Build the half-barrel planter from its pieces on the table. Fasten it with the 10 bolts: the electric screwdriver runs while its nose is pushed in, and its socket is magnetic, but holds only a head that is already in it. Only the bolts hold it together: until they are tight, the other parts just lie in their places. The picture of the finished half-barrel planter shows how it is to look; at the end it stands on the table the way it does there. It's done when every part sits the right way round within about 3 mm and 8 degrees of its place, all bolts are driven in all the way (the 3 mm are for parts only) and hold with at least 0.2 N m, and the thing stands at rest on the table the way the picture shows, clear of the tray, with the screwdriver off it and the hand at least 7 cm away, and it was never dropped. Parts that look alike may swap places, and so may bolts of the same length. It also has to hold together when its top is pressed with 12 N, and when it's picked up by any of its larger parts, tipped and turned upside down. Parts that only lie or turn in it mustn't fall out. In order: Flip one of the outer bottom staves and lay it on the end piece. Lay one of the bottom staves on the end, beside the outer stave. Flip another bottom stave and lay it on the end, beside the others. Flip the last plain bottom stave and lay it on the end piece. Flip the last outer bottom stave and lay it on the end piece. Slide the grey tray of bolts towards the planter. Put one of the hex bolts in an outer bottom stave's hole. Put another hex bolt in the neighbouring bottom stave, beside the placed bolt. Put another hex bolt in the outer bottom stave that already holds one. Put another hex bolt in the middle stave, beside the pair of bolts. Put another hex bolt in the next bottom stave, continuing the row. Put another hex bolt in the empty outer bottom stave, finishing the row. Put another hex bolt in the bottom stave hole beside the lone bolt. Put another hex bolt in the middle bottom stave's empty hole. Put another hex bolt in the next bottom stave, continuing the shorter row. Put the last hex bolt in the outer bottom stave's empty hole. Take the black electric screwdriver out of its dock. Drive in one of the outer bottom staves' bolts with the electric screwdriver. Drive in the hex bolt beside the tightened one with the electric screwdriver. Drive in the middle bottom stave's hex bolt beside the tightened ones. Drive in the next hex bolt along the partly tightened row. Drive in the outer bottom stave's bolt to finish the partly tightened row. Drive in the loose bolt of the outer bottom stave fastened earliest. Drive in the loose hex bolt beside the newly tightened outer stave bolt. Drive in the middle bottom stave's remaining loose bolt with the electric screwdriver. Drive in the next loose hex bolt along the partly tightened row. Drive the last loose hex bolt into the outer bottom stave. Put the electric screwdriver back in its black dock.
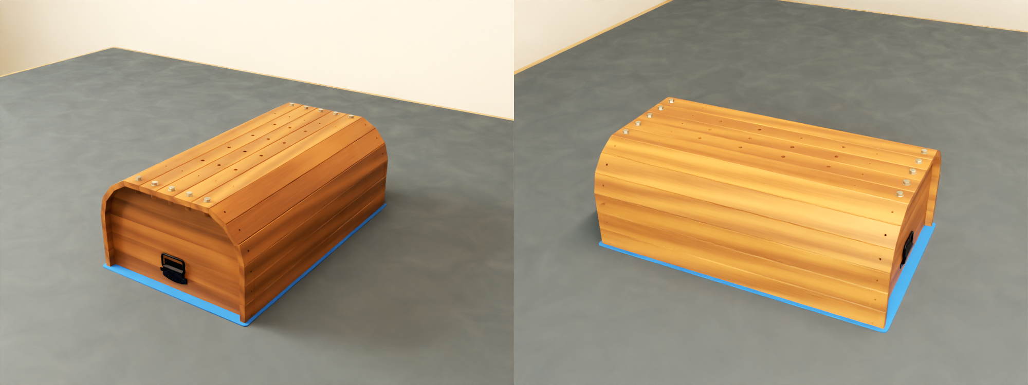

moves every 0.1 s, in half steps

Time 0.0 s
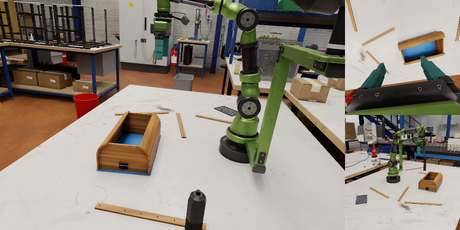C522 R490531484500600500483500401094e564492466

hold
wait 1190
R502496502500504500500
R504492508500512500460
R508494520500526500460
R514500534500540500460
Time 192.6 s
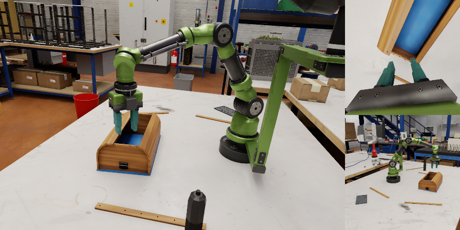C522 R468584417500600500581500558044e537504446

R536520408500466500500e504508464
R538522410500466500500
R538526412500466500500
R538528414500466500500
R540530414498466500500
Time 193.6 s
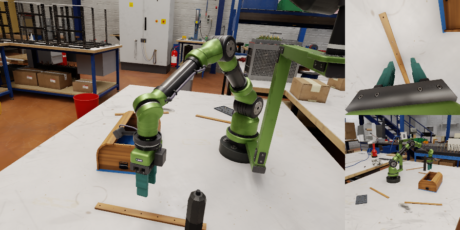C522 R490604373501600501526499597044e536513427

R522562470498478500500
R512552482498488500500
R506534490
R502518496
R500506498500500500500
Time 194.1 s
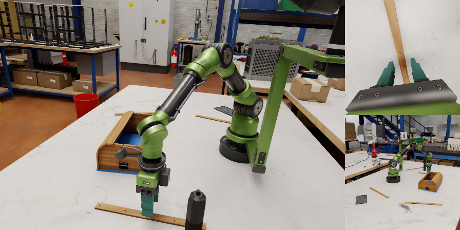C522 R492615370501600500518500598044e533519423

hold
hold
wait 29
R500502500500500500486
R500510500
R498518498
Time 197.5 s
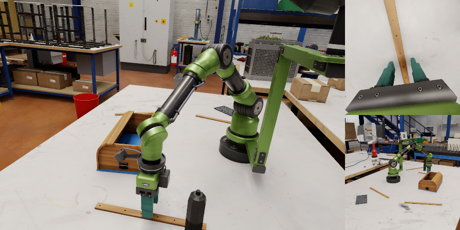C522 R492616370501600500518499598037e533519423

R498526498e498512488
R498528498
R500522500
R500512502
hold
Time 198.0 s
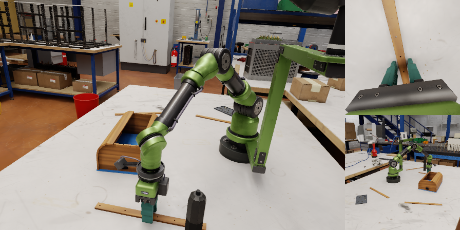C522 R492621370501600500518499598030e532522421

R500502500
R500500500500500500470
R500500500
hold
hold
hold
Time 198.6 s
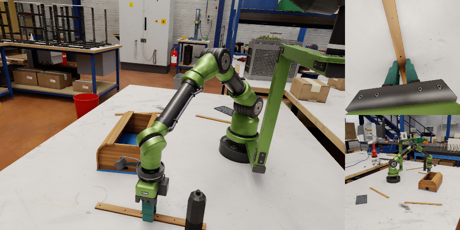C522 R492621370501600500518499598020e532522421

hold
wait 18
R500496498
R500490498
R498478500
R496460504500504500500
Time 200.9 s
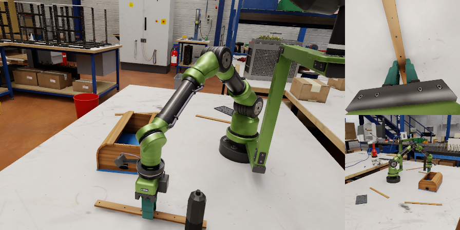C522 R491618370501600500518499598020e533521421

R492440510500512500500
R488424518500520500500
R482418530500528500500
R474416542500534500500
R468422552500536500500
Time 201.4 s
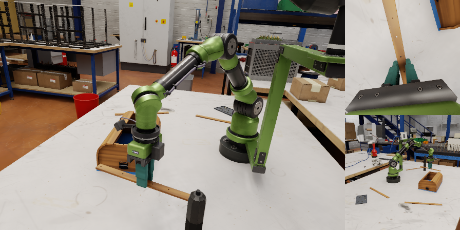C522 R486596378500600500542500591020e537512428

R464430562500538500500
R464440568500536498500
R462448576502536498500
R462456582502534500500
R464462588500534500500
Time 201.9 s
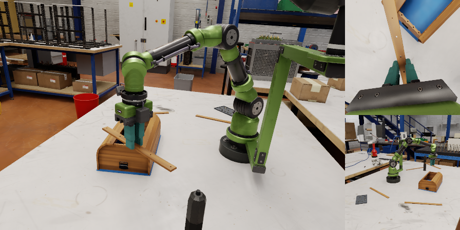C522 R476582398501600500570500572020e539505438

R464466590500534500500
R464470594500534500500
R466476596500534500500e504490524
R470480598500536500500
R472488596502536500500
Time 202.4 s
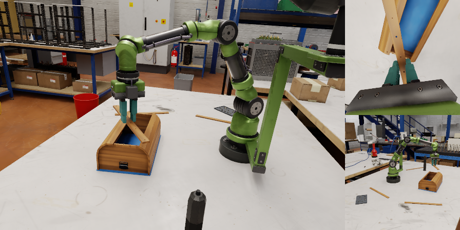C522 R467575425500600499590500544020e540502447

R474496598502538500500
R478506596500542500500
R482518594500546500500
R486534584500544500500
R492550568500538500500
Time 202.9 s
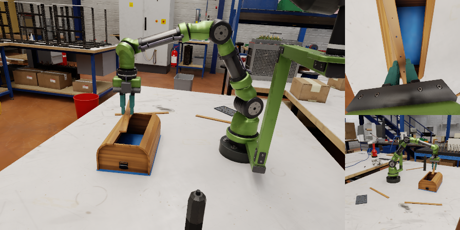C522 R462580449500600499600500505020e538502453

R494556548500528500500
R496556528500518500500
R498544516502510500500
R500526506
R500512502
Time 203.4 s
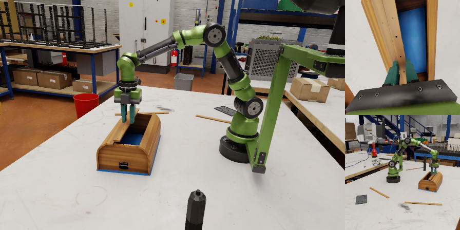C522 R462591455501600500600499493020e534505454

hold
hold
R500500498
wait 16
R500502500
R500504500
R500508500
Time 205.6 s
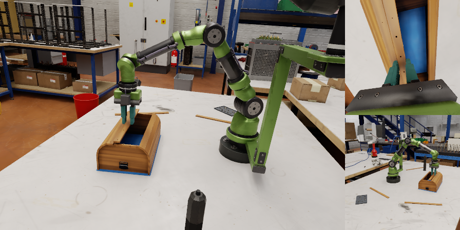C522 R462592455501600500600499493020e534505454

R500510500
R500508500
R498506500
hold
R498500500
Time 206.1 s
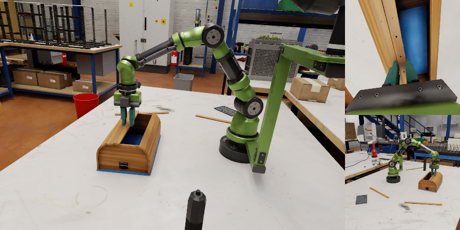C522 R462594455501600500600499493020e533506454

R498500500500500500514
R498500500500500500507
hold
hold
hold
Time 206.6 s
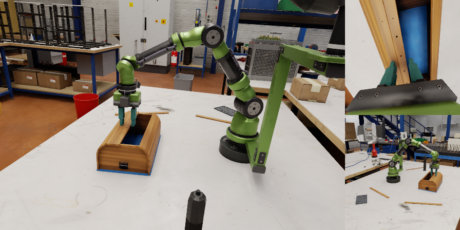C522 R461594455501600500600499493034e532506454

hold
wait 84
R500498500
R500492500
R502482504500502500500
R506470516498512500500
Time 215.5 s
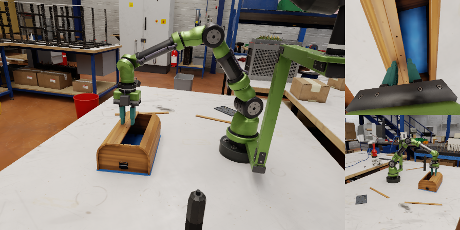C522 R461592455501600500600499492027e533505454

R512462534500524500517
R524460556500536500500
R536466574500542500500
R546476584500544498500
R554486590500542498500e536480516
